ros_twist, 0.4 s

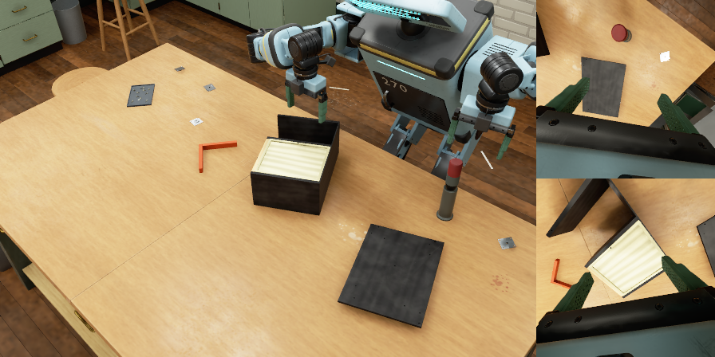R 475 -111 277, 0 0 -100, 0 100 0, 110. L 383 359 334, 3 -8 -100, -28 96 -8, 110. Base. Camera 1458 784 1210, -50 -55 -67, -70 71 -6

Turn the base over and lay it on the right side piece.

right_twist: {linear: {x: 0.000, y: 0.000, z: 0.000}, angular: {x: 0.00, y: 0.00, z: 0.00}}
right_gripper: {position: 0.110}
left_twist: {linear: {x: 0.022, y: 0.092, z: -0.011}, angular: {x: -0.39, y: 0.01, z: 1.04}}
left_gripper: {position: 0.110}
cmd_vel: {linear: {x: 0.000, y: 0.000}, angular: {z: 0.000}}
